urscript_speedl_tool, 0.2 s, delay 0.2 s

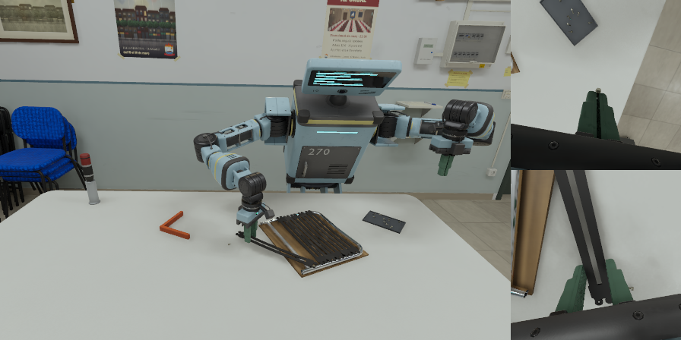R -4 618 876, -1 100 3, -53 2 -85, 27. L 654 379 932, 0 100 0, 100 0 2, 2. Base. Camera 654, 1 38 92, 100 -2 0

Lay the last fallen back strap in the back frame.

speedl(in_tool([0.003, -0.084, 0.001, 0.01, -0.02, 0.35]), a=5) # right
rq_move(198) # right
speedl(in_tool([0.000, 0.000, 0.000, 0.00, 0.00, 0.00]), a=5) # left
rq_move(255) # left
set_base([0.000, 0.000, 0.00])
